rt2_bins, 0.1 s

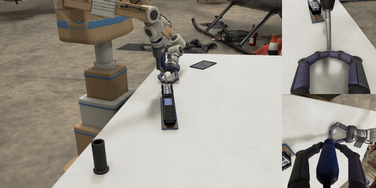R 394 -62 116, -9 49 -87, -15 85 50, 26, tips 0 -22 146, 0 20 146. L 385 0 3, 15 -85 -50, -98 -17 0, 0, tips 0 7 129, 0 -5 130. Base. Camera 1042 -1380 558, -47 80 -37, 87 49 -6

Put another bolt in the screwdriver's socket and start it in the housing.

0 128 129 127 128 128 128 233 128 128 128 128 128 128 128 128 128 128 128 128 255 128 128 128 128 128 128 128 128 128
